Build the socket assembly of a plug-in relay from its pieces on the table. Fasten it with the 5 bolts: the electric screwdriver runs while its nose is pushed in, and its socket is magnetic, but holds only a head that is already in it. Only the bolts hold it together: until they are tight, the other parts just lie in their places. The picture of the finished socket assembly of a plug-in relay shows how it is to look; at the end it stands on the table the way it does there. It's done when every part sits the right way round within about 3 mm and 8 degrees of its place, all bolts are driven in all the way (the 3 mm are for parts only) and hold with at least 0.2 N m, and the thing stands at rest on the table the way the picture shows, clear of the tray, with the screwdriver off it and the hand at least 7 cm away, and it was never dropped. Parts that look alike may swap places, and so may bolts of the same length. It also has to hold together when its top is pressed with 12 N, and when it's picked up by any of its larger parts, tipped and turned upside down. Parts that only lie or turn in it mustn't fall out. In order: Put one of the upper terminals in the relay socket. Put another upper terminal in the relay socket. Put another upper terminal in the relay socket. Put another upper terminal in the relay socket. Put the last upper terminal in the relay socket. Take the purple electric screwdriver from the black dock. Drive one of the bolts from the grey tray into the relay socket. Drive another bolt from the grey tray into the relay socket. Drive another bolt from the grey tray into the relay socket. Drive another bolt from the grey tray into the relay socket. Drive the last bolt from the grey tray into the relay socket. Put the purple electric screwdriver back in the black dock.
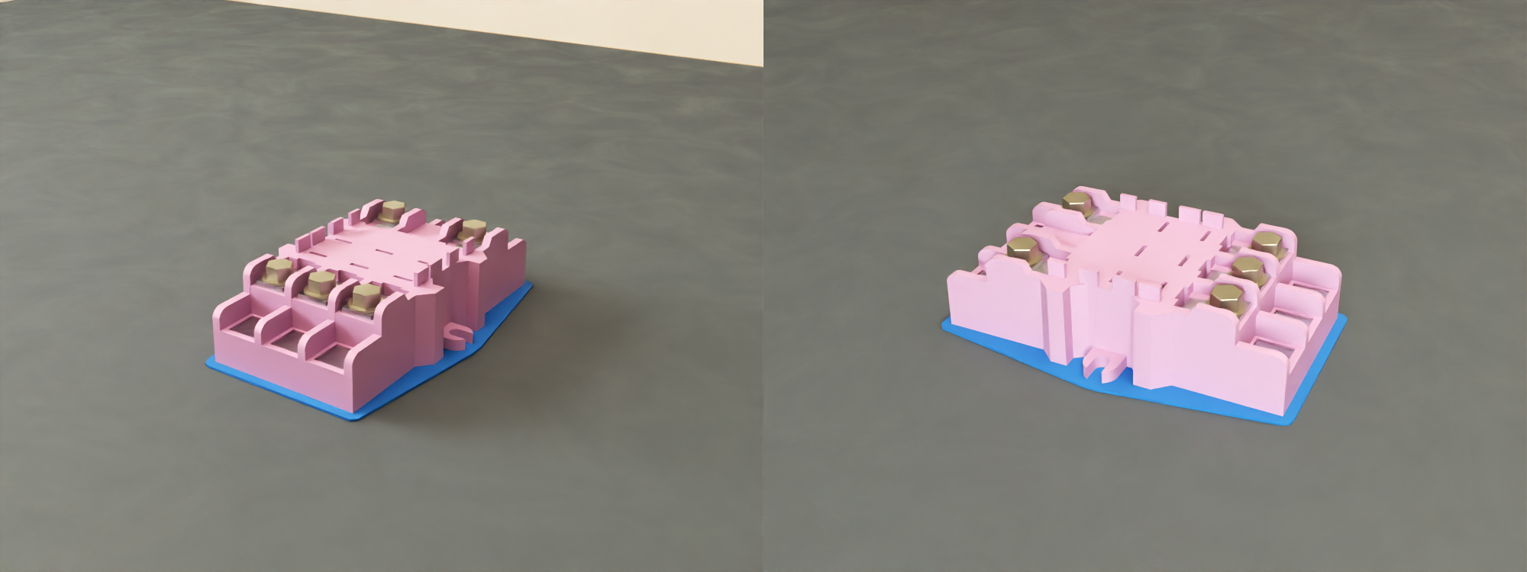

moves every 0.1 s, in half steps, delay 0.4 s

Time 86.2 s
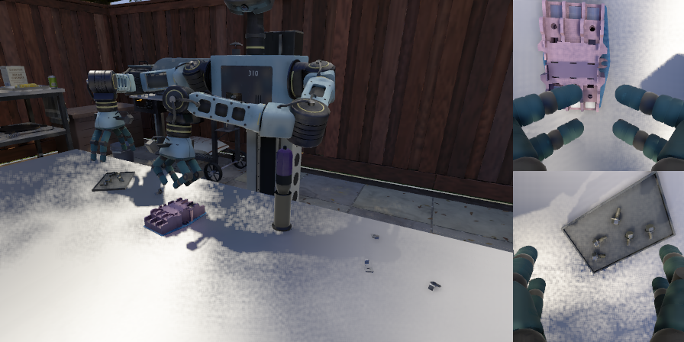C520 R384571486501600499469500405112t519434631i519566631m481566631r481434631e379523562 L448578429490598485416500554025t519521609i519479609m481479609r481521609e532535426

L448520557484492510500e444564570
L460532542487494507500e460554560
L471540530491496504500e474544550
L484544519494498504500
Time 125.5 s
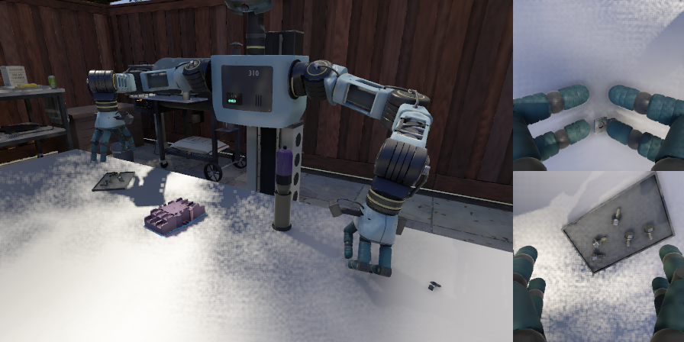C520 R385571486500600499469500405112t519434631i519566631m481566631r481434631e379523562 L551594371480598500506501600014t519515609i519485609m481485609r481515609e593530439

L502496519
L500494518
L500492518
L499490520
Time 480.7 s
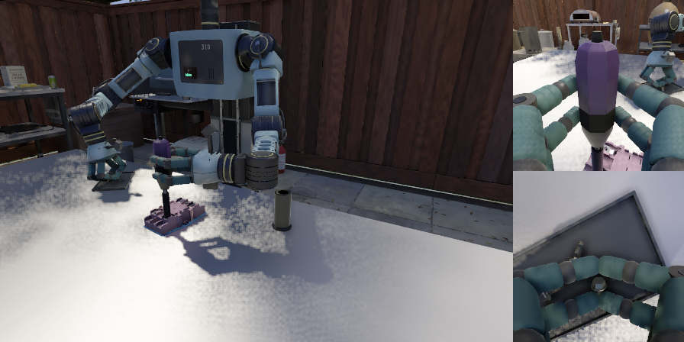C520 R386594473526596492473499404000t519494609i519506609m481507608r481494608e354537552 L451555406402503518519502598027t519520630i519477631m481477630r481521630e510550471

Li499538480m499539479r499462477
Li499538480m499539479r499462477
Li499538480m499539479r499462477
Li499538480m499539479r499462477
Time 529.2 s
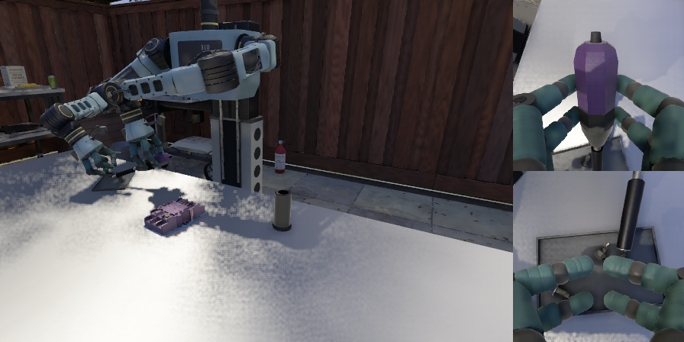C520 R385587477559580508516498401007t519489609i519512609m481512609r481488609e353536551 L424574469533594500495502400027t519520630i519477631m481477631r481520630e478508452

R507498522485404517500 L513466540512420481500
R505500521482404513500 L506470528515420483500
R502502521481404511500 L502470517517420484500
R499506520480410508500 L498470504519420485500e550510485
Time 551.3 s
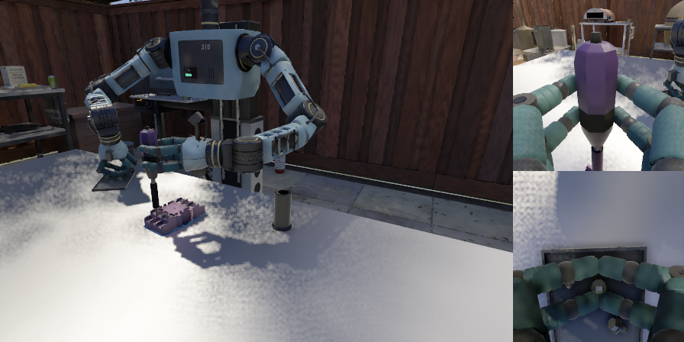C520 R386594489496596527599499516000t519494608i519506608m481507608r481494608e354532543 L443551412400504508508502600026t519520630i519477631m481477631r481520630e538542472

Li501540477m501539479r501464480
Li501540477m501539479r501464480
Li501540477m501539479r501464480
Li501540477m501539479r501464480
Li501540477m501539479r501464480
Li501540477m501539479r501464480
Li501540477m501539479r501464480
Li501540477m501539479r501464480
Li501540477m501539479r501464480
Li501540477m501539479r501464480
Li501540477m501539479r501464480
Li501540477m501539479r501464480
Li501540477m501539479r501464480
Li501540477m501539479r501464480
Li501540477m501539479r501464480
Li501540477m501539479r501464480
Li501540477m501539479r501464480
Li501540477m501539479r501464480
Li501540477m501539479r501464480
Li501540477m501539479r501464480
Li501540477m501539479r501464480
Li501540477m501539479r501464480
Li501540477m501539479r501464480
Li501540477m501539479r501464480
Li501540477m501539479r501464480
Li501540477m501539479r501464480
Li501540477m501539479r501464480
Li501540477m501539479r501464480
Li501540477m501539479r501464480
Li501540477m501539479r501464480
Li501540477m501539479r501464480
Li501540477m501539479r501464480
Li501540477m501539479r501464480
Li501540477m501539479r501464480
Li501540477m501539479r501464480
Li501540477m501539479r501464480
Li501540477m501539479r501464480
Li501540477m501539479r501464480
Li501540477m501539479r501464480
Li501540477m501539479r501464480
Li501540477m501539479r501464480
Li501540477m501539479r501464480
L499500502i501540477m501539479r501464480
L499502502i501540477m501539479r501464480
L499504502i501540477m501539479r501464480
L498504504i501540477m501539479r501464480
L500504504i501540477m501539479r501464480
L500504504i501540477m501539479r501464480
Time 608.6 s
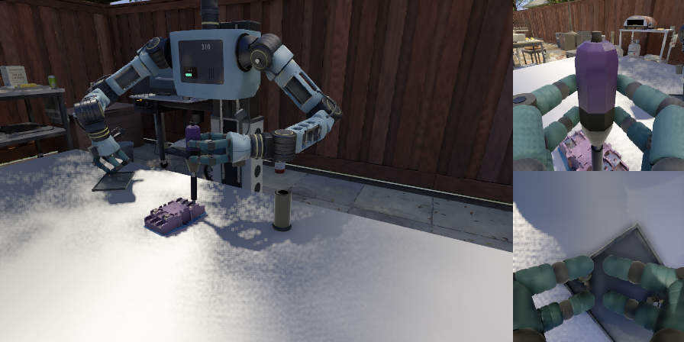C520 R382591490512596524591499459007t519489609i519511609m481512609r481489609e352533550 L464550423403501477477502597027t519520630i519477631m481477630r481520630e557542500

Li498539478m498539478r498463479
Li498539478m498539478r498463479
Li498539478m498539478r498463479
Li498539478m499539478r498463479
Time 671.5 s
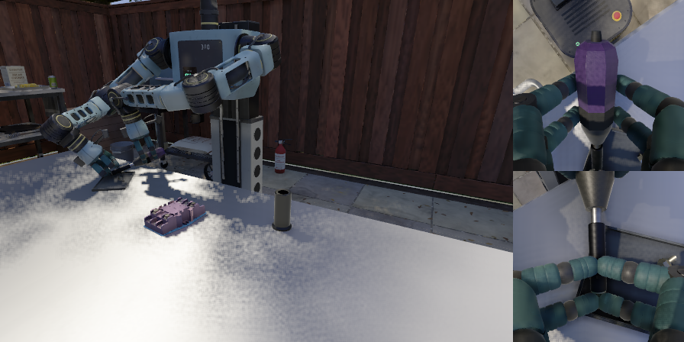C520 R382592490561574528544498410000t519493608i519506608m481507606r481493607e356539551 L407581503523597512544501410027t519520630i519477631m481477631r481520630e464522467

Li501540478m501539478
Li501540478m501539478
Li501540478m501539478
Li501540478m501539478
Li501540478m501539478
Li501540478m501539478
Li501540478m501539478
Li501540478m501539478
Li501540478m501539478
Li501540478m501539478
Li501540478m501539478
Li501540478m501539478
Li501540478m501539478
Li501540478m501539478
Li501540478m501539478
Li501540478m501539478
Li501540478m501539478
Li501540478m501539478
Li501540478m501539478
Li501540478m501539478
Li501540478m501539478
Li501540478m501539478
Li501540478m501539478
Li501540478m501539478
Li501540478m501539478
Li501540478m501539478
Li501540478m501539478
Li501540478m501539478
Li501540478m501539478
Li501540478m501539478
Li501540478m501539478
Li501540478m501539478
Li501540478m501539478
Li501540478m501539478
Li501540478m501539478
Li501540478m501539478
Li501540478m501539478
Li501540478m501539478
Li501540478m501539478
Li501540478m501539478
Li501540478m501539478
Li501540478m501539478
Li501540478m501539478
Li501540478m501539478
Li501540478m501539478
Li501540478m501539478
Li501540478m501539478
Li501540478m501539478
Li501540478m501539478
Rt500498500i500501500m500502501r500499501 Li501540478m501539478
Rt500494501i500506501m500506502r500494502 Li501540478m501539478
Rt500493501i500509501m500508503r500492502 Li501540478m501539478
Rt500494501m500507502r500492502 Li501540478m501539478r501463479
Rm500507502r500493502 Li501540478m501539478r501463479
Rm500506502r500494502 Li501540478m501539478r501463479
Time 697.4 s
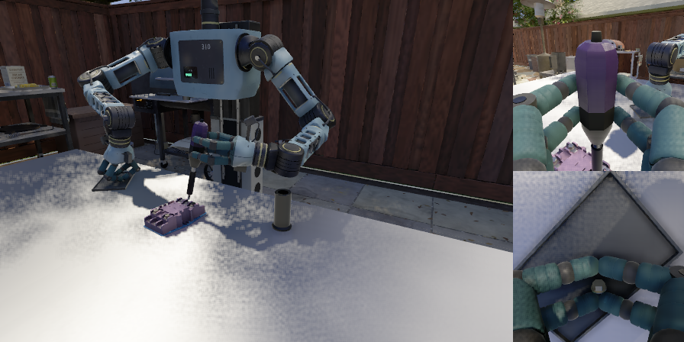C520 R390594478477596515554500584000t519494608i519507608m481507607r481493607e356523530 L467549426401484497497501600027t519520630i519477631m481477631r481520630e551547497

L501500503
hold
L503498504
L503496504
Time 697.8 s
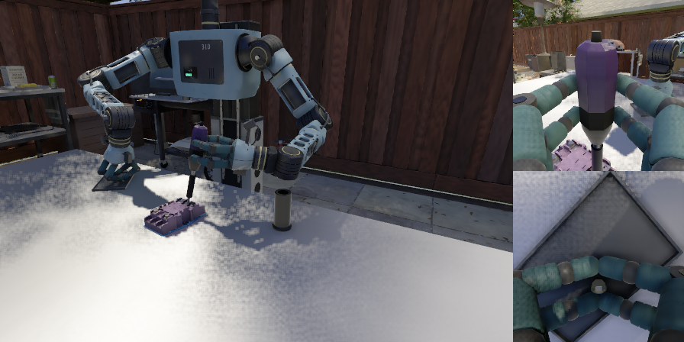C520 R390594478477596515554500584000t519494608i519507608m481507607r481493607e356523530 L467551426401484497497501600027t519520630i519477631m481477631r481520630e549549497

L503496504499500497500
L494494504499500493500
L482492504498500486500
L470490502499500479500
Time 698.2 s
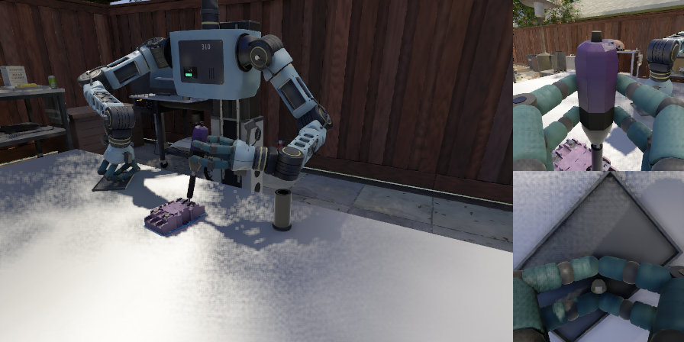C520 R390594478477596515554500584000t519494608i519507608m481507607r481493607e356523530 L467551426401484497497501600027t519520630i519477631m481477631r481520630e549549497

L464492500499500475500
L463492497499500475500
L467494499500500478500
L478494500499500484500
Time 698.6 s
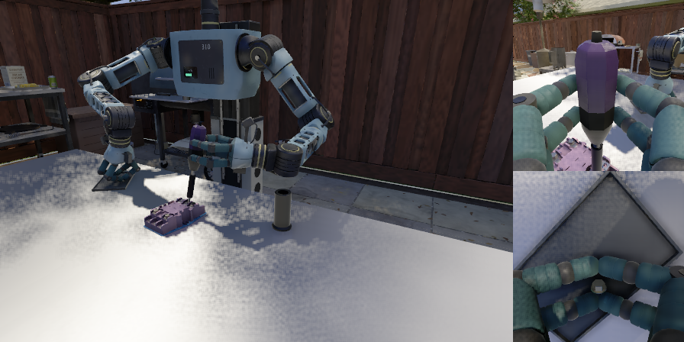C520 R390594478477596515554500584000t519494608i519507608m481507607r481493607e356523530 L466551426401487497497501600027t519520630i519477631m481477631r481520630e550548497

L487498503500500491500
L495498502
L497500501
L499500502
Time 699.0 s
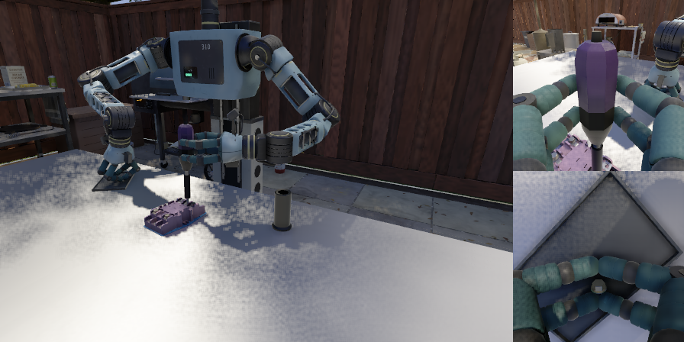C520 R390594478477596515554500584000t519494608i519507608m481507607r481493607e356523530 L460550425400503498498502600027t519520630i519477631m481477631r481520630e553544492

hold
hold
hold
hold
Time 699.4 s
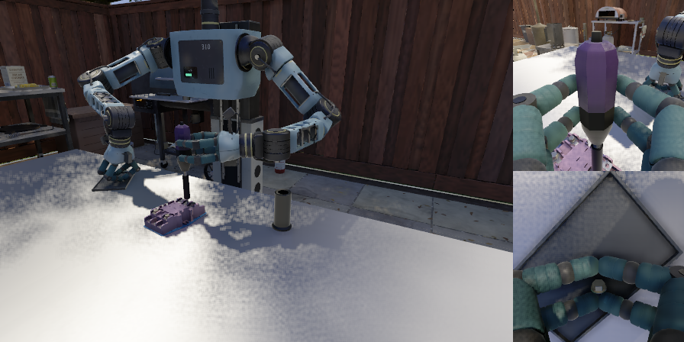C520 R390594478477596515554500584000t519494608i519507608m481507607r481493607e356523530 L459551425400505498498501600027t519520630i519477631m481477631r481520630e553543491

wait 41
L498498504
L498502504
L500504504
L500506504
L500504504
L501504503
L501504503
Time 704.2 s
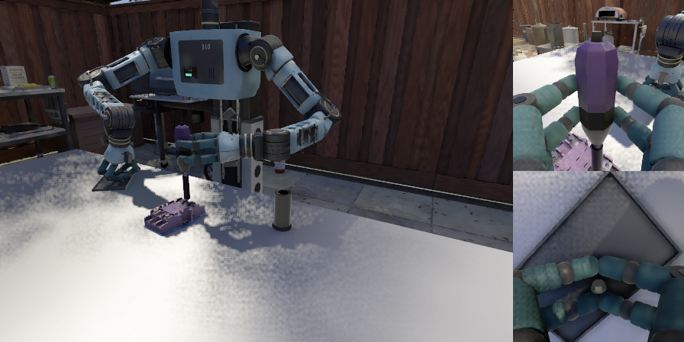C520 R390594478477596515554500584000t519494608i519507608m481507607r481493607e356523530 L459551425400505498498502600027t519520630i519477631m481477631r481520630e553543491

hold
hold
hold
hold
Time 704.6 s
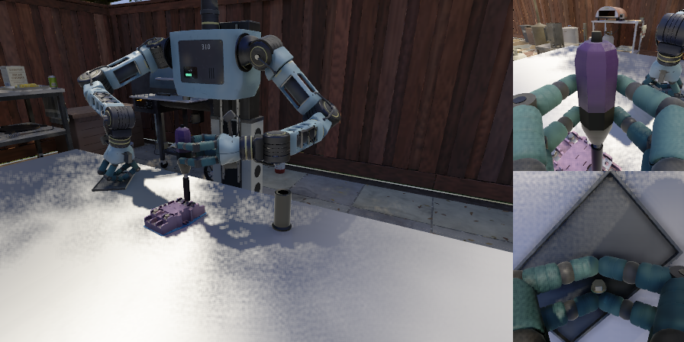C520 R390594478477596515554500584000t519494608i519507608m481507607r481493607e356523530 L459552425400505498498502600027t519520630i519477631m481477631r481520630e553543491

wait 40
L499502502
L499506502
L499508502
hold
hold
L499504502
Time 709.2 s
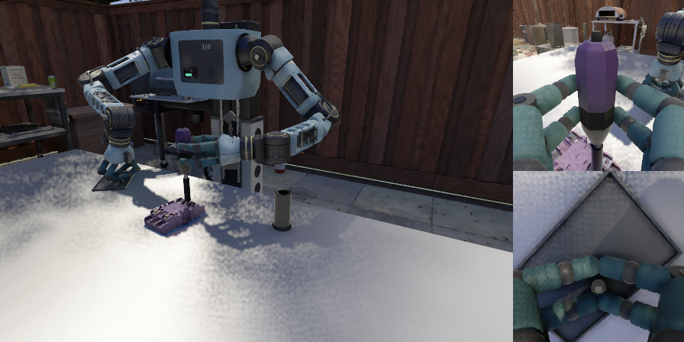C520 R390594479477596515554500584000t519494608i519507608m481507607r481493607e356523530 L459553425400505498498502600027t519520630i519477631m481477631r481520630e553543491

hold
L498506504
hold
hold
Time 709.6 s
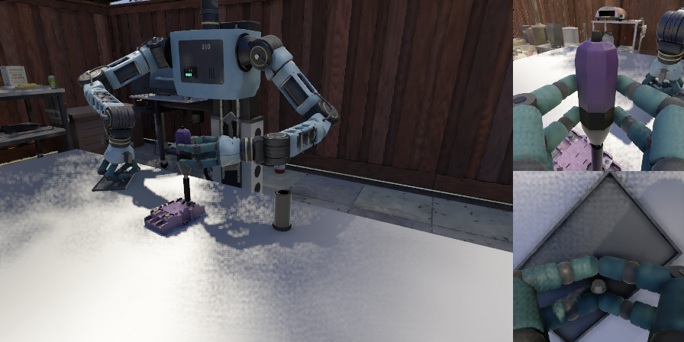C520 R390594479477596515554500584000t519494608i519507608m481507607r481493607e356523530 L459553425400505498498502600027t519520630i519477631m481477631r481520630e552544491

Li500539479
hold
L499504502
hold
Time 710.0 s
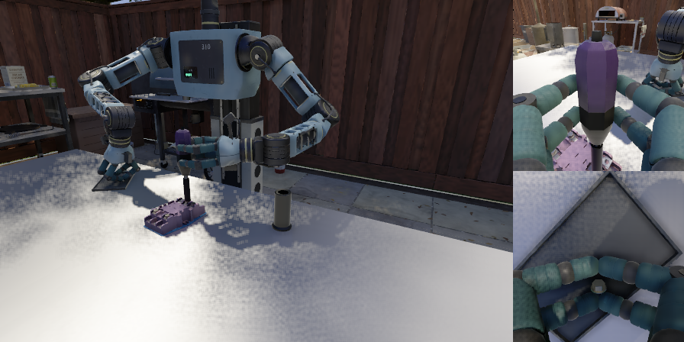C520 R390594479477596515554500584000t519494608i519507608m481507607r481493607e356523530 L459554425400505498498502600027t519520630i519477631m481477631r481520630e552544491

L499506502
hold
hold
hold
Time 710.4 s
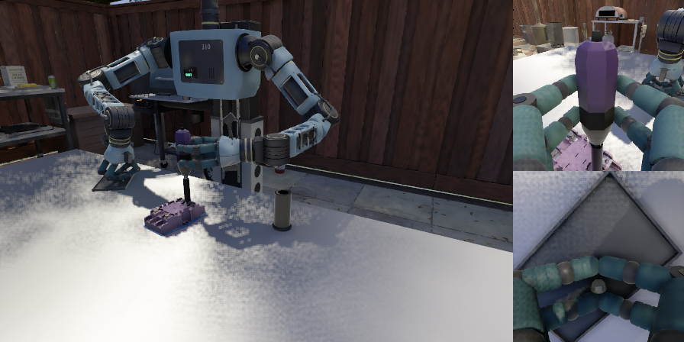C520 R390594479477596515554500584000t519494608i519507608m481507607r481493607e356523530 L459554425400505497498502600027t519520630i519477631m481477631r481520630e552544492

hold
L501504503
hold
L501506503
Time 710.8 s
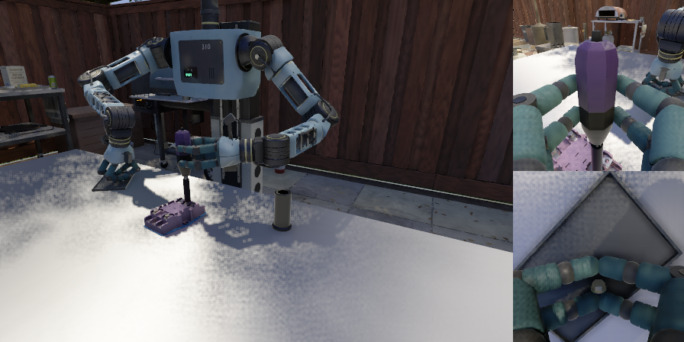C520 R390594479477596515554500584000t519494608i519507608m481507607r481493607e356523530 L459554425400505498498502600027t519520630i519477631m481477631r481520630e552544492

hold
hold
L499504502
Lt500475489
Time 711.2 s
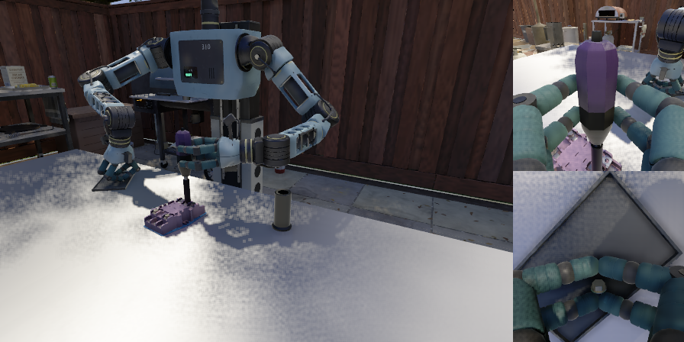C520 R390594479477596515554500584000t519494608i519507608m481507607r481493607e356523530 L459554425400505498498502600027t519520630i519477631m481477631r481520630e552544492

L499506502
hold
hold
hold
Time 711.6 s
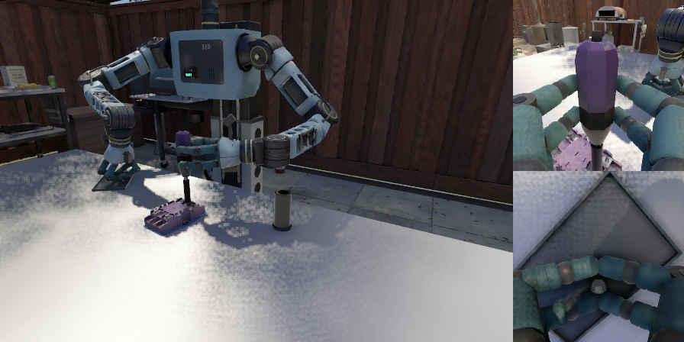C520 R390594479477596515554500584000t519494608i519507608m481507607r481493607e356523530 L459554425400505498498502600027t519520630i519477631m481477631r481520630e552544492

hold
L499506502
Lm501538479r501462477
hold
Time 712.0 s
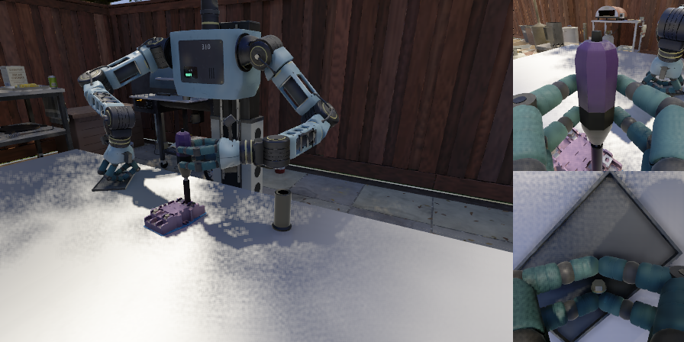C520 R390594479477596515554500584000t519494608i519507608m481507607r481493607e356523530 L459555425400505498498502600027t519520630i519477631m481477631r481520630e552544492

hold
hold
hold
hold
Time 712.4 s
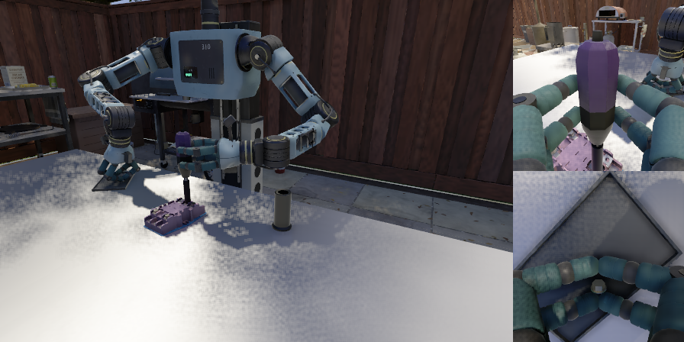C520 R390594479477596515554500584000t519494608i519507608m481507607r481493607e356523530 L459555425400505497497502600027t519520630i519477630m481478630r481520631e552544492

hold
hold
Le408578547
hold
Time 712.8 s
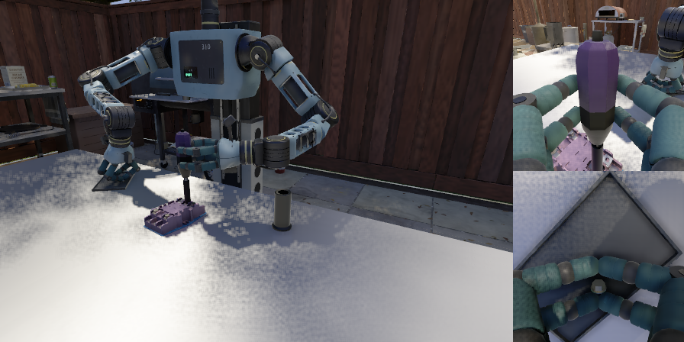C520 R390594479477596515554500584000t519494608i519507608m481507607r481493607e356523530 L459555425400505498498502600027t519520630i519477630m481478630r481520631e552544492

hold
R499500502 Li501538480
Lr501462477
Lr501462477
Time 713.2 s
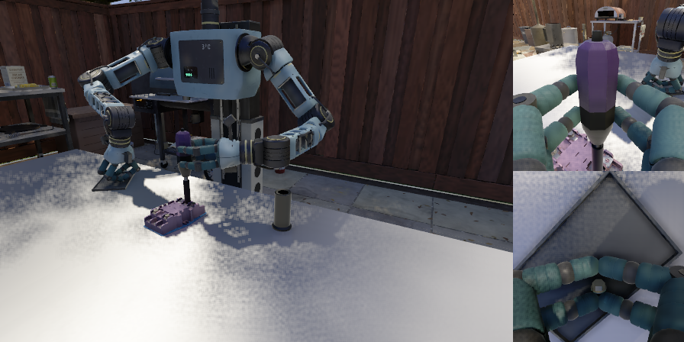C520 R390594479477596515554500584000t519494608i519507608m481507607r481493607e356523530 L459555425400504498498503600027t519520630i519477630m481478630r481520631e549547493

Lr501462477
Li501538480r501462477
Lt499474488i501538480r501462477
Li501538480m501538480r501462477
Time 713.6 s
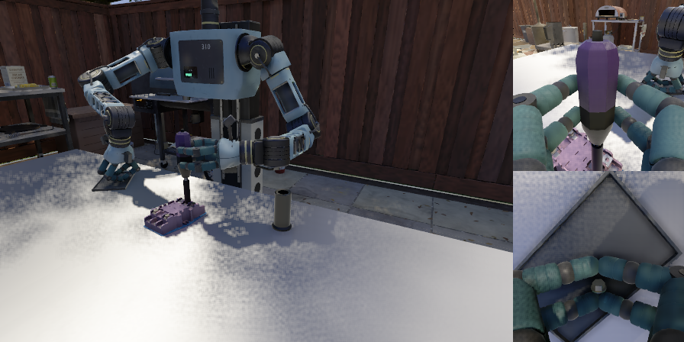C520 R390594479477596515554500584000t519494608i519507608m481507607r481493607e356523530 L459555425400505498498502600027t519520630i519477631m481478630r481520631e540554497

Li501538480m501538480r501462477
Li501538480m501538479r501462477
Lm501538479r501462477
Li501538480m501538479r501462477
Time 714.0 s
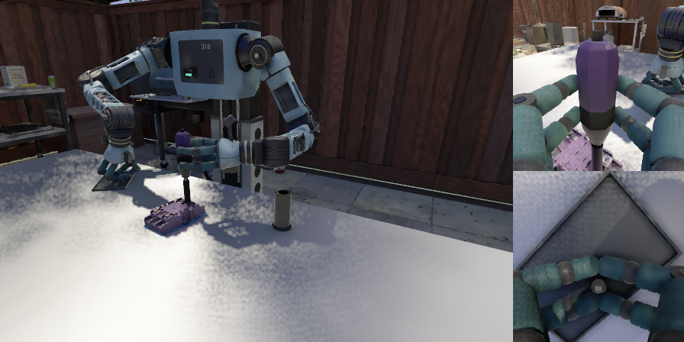C520 R390594479477596515554500584000t519494608i519507608m481507607r481493607e356523530 L459555425400505498498502600027t519520630i519477631m481478630r481520630e540554497

Li501538480m501538479
hold
hold
hold
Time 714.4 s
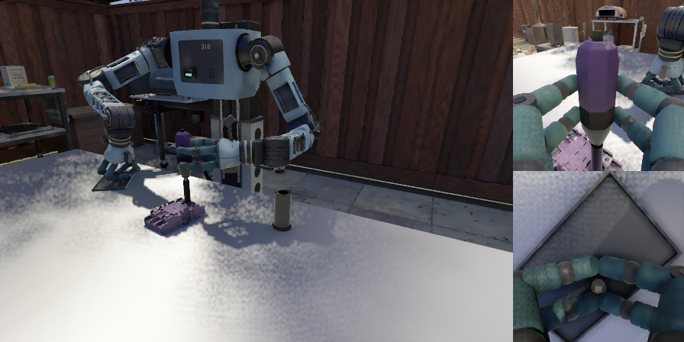C520 R390594479477596515554500584000t519494608i519507608m481507607r481493607e356523530 L459555425400505498498502600027t518520630i519477631m481477630r481520630e540554497

hold
hold
hold
hold
